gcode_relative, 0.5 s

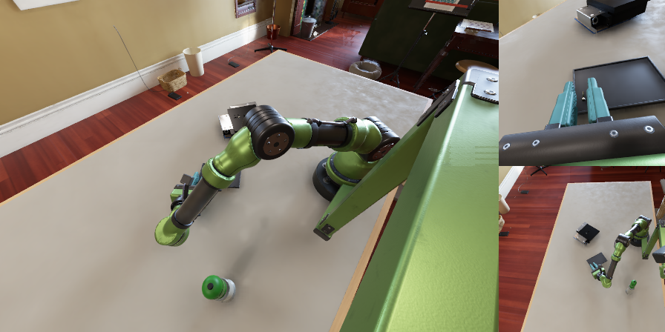R 360 305 36, 55 -74 -38, -80 -60 0, 19. Camera 28 444 537, 38 -45 -81, -76 -65 0

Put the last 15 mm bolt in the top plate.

G91 G1 X3.4 Y-2.9 Z-5.5 A0.0 B-0.7 C-1.1 S10.2
